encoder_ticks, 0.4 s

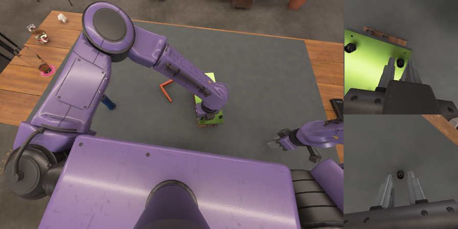R joints 146 36 -38 124 -13 -10 -75, 272 -482 37, 0 0 -100, -67 74 0, 27. L joints 110 -9 60 98 -55 -66 -45, 338 -108 93, 1 0 -100, -34 94 0, 25. Torso joints 743. Base. Camera 105 8 673, 36 5 -93, 14 -99 0
3714,2458,1612,3460,1902,1932,1191,27,3298,1946,2734,3167,1427,1295,1533,25,743,0,0,2048

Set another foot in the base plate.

3667,2480,1637,3438,1893,1958,1189,27,3343,1968,2767,3187,1477,1262,1530,25,743,0,0,2048
